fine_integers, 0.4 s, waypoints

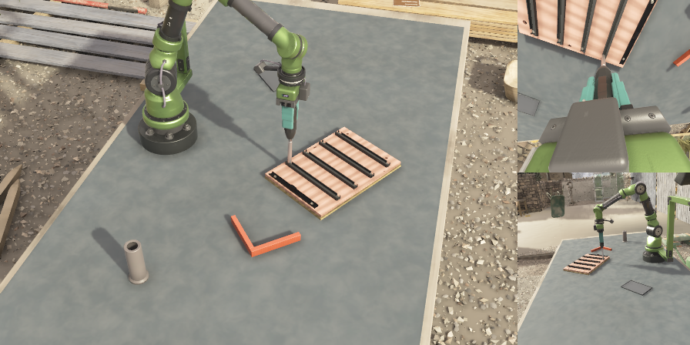R 378 -44 172, -1 1 -100, -4 -100 -1, 30. Camera 716 -1380 1203, -23 71 -66, 96 29 -2
37831,-4428,17200,-31327,583,167,2973

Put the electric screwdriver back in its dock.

37817,-4425,17920,-31324,476,178,44
